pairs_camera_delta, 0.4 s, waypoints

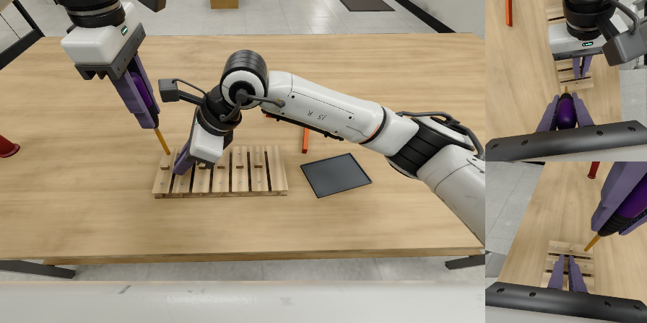R -142 10 448, -56 48 68, 0 -82 58, 11. L -186 -93 394, 0 57 82, 0 82 -57, 31. Base. Camera 429, 0 -58 -82

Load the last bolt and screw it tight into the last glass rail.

R: position x=+0 y=+1 z=+1 rotation rx=-0.2 ry=+0.1 rz=-0.1 grip=-1 | L: position x=+0 y=+4 z=+5 rotation rx=-0.2 ry=+0.1 rz=-0.1 grip=-31 | base forward=+0 left=+0 turn_left=+0.0
